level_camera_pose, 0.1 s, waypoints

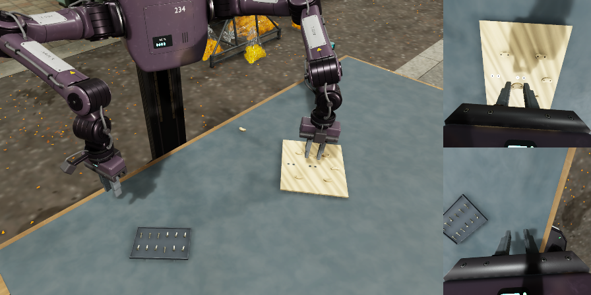R -300 685 658, 2 100 1, -82 1 57, 26. L 281 711 828, -4 100 -1, 98 4 -19, 26. Base. Camera 772, 0 64 77, 100 1 0
R425671414502600501418501557026 L570678457496600499598504481026 B500500500

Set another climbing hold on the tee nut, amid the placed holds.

R425671414501600500418501557026 L572684457498600499598502481023
